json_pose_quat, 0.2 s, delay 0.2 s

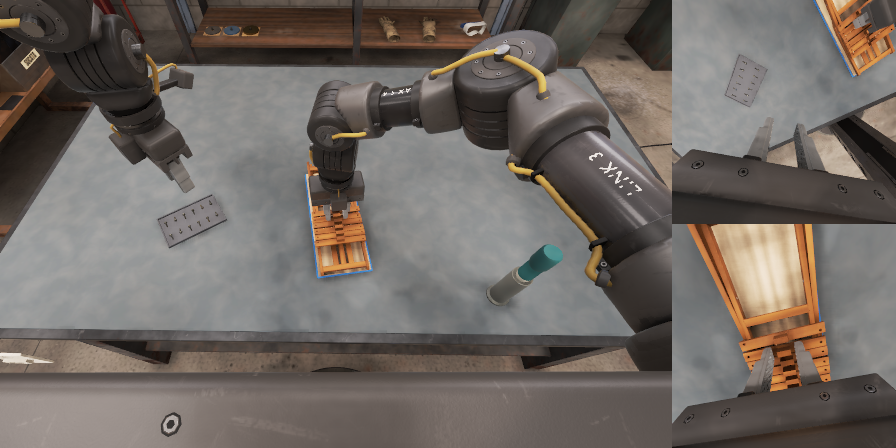R 531 -2 55, 1 -1 -100, 14 -99 1, 30. L 461 261 265, 0 0 -100, -67 -74 0, 30. Base. Head 0 58. Camera 119 0 669, 53 0 -85, 0 -100 0
{"right": {"position": [0.531, -0.002, 0.055], "rotation": [0.003, 0.998, 0.069, 0.006], "gripper": 0.030}, "left": {"position": [0.461, 0.261, 0.265], "rotation": [0.001, -0.934, 0.359, 0.000], "gripper": 0.030}, "base": [0.000, 0.000, 0.000], "head": [-0.002, 1.012]}

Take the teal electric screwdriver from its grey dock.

{"right": {"position": [0.531, -0.004, 0.072], "rotation": [0.001, 0.997, 0.073, 0.006]}, "left": {"position": [0.461, 0.261, 0.266]}}
